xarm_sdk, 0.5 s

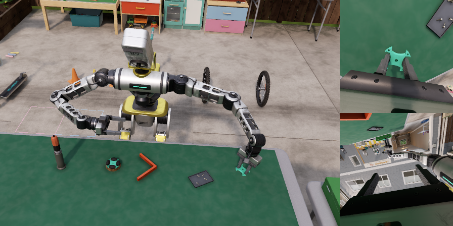R 312 -69 203, 0 100 0, -100 0 0, 100. L 416 586 84, 0 -13 -99, -63 -77 10, 37. Base. Camera 1525 248 1286, -78 -4 -62, -9 99 5
right.set_servo_cartesian([311.7, -68.7, 203.4, -90.8, 89.9, -0.8])
right.set_gripper_position(772)
left.set_servo_cartesian([416.1, 585.7, 84.2, 174.1, -4.9, -38.9])
left.set_gripper_position(283)
base.move(0.0, 0.0, 0.0)

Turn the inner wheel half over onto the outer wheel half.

right.set_servo_cartesian([311.6, -68.8, 203.4, -88.4, 90.0, 1.6])
left.set_servo_cartesian([399.4, 471.9, 102.7, 161.7, -15.1, -37.9])
left.set_gripper_position(246)
